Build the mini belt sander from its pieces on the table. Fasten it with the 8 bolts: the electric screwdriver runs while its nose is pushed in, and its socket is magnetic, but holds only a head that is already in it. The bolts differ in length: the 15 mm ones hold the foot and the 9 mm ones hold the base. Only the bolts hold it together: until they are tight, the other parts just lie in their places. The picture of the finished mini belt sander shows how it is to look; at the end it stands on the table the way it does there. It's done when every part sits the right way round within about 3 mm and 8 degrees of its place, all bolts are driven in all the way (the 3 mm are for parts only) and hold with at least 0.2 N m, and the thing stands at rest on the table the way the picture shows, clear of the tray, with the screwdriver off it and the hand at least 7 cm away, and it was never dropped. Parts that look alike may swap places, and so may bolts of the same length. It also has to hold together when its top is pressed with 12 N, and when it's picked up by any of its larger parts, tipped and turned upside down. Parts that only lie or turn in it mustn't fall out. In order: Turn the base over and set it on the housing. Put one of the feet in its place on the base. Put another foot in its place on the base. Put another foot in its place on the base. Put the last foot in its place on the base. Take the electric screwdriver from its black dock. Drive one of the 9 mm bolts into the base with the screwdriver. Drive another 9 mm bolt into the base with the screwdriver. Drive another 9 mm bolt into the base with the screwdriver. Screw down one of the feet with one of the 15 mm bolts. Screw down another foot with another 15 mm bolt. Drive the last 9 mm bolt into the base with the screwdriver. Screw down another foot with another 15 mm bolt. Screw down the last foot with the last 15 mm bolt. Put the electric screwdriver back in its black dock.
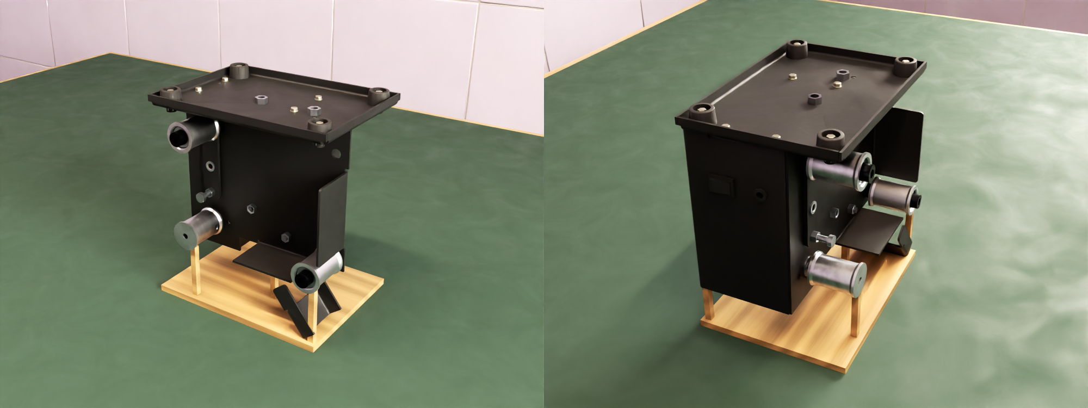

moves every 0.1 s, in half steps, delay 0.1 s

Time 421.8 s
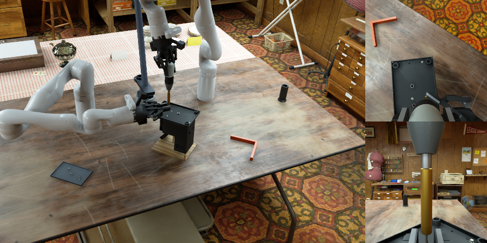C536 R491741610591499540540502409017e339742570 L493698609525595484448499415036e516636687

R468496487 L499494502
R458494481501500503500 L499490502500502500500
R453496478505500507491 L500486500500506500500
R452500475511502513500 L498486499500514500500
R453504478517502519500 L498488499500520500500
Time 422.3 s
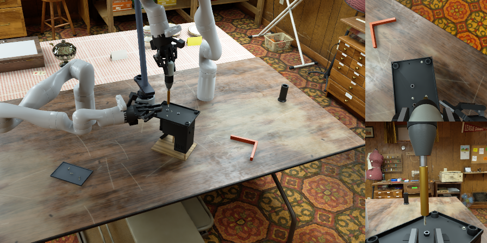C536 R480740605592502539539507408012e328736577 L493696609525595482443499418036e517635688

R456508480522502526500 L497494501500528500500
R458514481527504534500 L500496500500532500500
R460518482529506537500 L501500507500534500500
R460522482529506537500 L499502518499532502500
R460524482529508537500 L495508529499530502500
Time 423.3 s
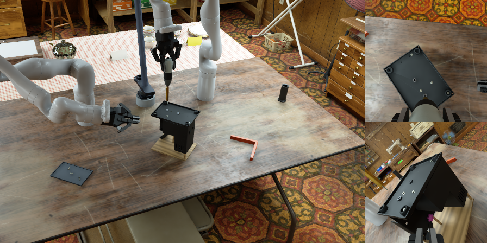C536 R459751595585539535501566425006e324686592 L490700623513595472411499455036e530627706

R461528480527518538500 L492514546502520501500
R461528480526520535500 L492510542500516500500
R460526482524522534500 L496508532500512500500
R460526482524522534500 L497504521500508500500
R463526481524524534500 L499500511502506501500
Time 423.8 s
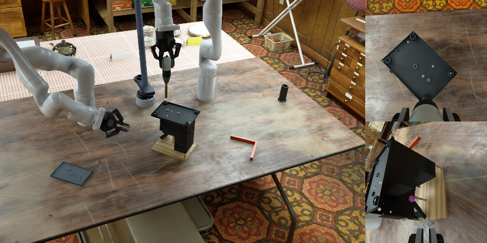C536 R448758590576557531465576445006e334666599 L489703632509595471406499467036e535625714

R463528481521526535500
R460528482520528534500
R461528480520528534500
R461528480520530534500
R460526482518532533500
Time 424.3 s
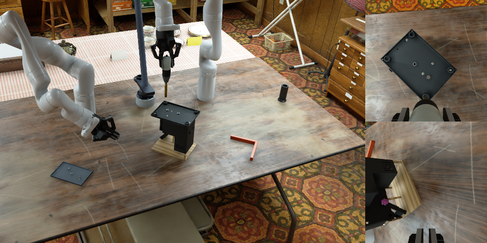C536 R438765585564573526433569473006e347653604 L489703633508595471405499468036e536625715

R457526482516534532500
R457526482516534532500
R458524481514534531500
R459524479513536530500
R460524477513538530500
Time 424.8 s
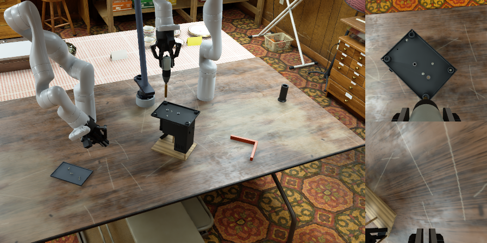C536 R427772580549585520413549507006e359644607 L489703633508595471405499468036e536625715

R461526480511538529500
R459526479508538530500
R461526484508540530500
R460524482506540529500
R458524481505540528500
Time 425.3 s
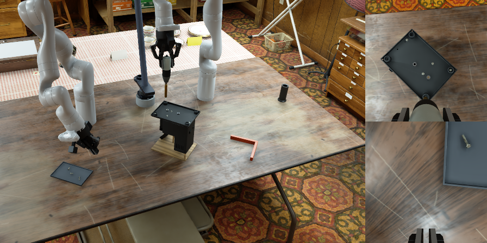C536 R416779575533594513413524543006e372640607 L489703633508595471405499468036e536625715

R456526480503542527500
R457526482501542526500
R458526481500542525500
R461524480498542524500
R463522481496542523500
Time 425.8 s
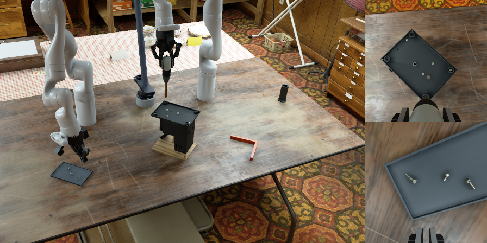C536 R405785569515599505432506573006e384639606 L489703633508595471405499468036e536625715

R462522485496540523500
R468520487496536519500
R475516488497530517500
R482512492498520512500
R489508496498512508500
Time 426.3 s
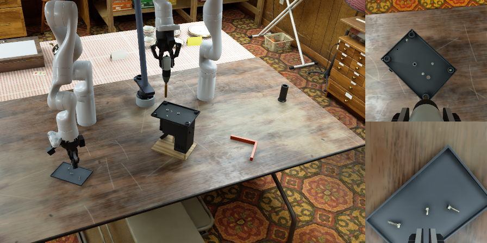C536 R398790566501600500457500590006e395640604 L489703633508595471405499468036e536625715

R494506499
R498502499499502502500
hold
hold
hold
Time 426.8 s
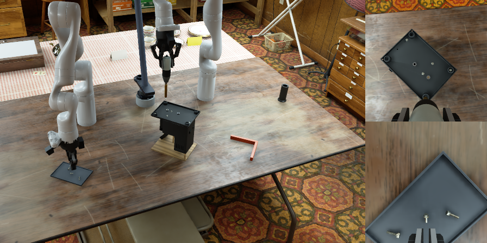C536 R397791566499600499459500591006e397641603 L489703633508595471405499468036e536625715

hold
hold
hold
hold
hold
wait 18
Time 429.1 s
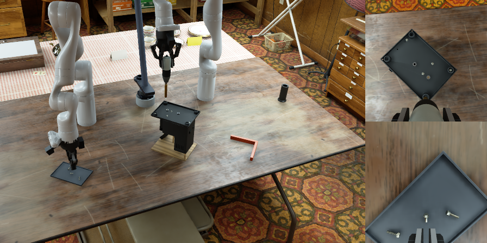C536 R397791566499600499459500591006e397641603 L489703633508595471405499468036e536625715

hold
hold
hold
hold
hold
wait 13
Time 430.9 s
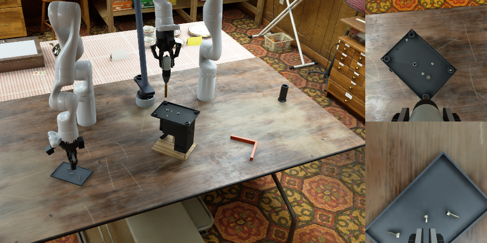C536 R397791566499600499459500591006e397641603 L489703633508595471405499468036e536625715

hold
hold
hold
hold
hold
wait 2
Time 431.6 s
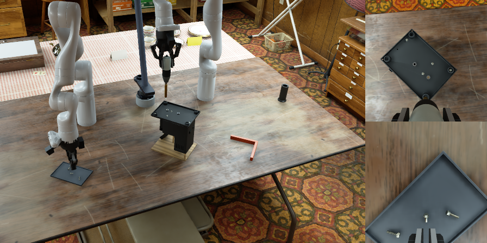C536 R397791566499600499459500591006e397641603 L489703633508595471405499468036e536625715

hold
hold
hold
hold
hold
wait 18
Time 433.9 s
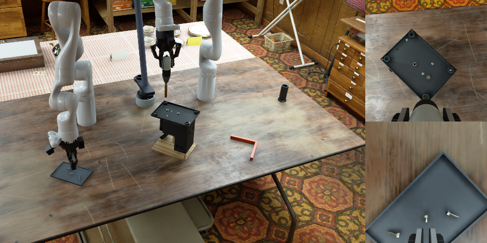C536 R397791566499600499459500591006e397641603 L489703633508595471405499468036e536625715

hold
hold
hold
hold
hold
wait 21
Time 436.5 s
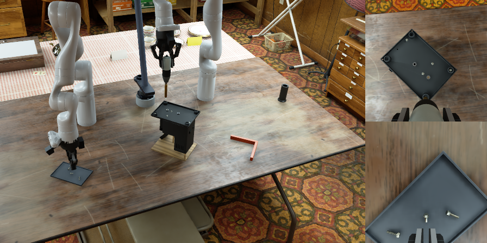C536 R397791566499600499459500591006e397641603 L489703633508595471405499468036e536625715

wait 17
R500502500 L500500500
R500506500 L500502500
R502510501 L500506500
R502512501500498500500 L500508500
R502512501 L498508499
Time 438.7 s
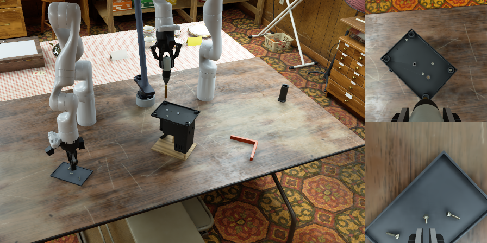C536 R397792566499600499459500591006e397641602 L489704633508595471405499468036e536625714

R500512500 L498506499
R500510500 L498506499
R500512500 L500506500
R500512500 L499506502
R500512500 L499506502
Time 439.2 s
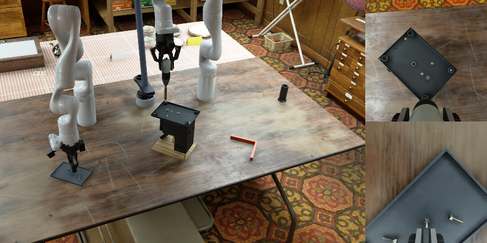C536 R397795566499600499458500591006e397643599 L489706633508595471405499468036e535625714

R500512500 L500506500
R500512500 L500506500
R501508498 L500504500
L497504501
R501504498 L499504502
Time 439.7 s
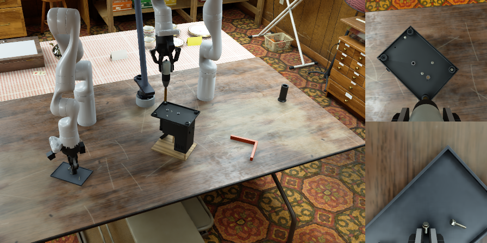C536 R397797566499600500458500591006e397644598 L488708633508595471405499468036e535625714

hold
L500500500
hold
R501504498500500500495
hold
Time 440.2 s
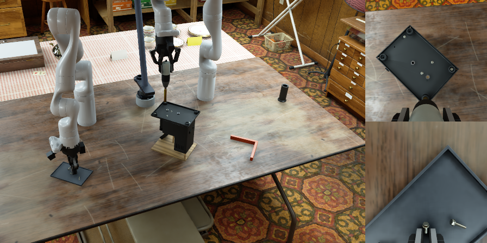C536 R397797566499600500458500591006e397644598 L488709633508595471405499468036e535625714

hold
L502500501
hold
hold
hold
